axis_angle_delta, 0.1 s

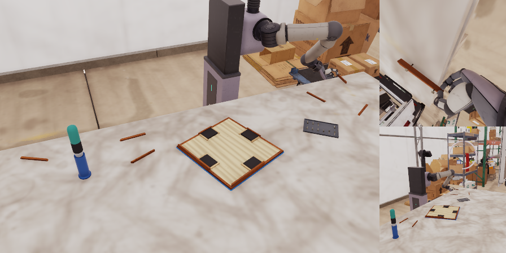R 503 -245 5, 85 -50 13, 11 -6 -99, 0, tips 15 31 90, 15 48 92, 6 38 53, -9 36 46. Base. Camera -863 -1484 914, 28 74 -61, 93 -36 0

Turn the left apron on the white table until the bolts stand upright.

position: 0.0 0.0 0.0; rotation: 0.95 -0.32 0.00 1.5; thumb: 0.1 1.0 -0.6; index: 0.1 -0.8 -0.4; middle: 0.0 0.0 0.0; ring: 0.0 0.0 0.0
base: 0.0 0.0 0.0
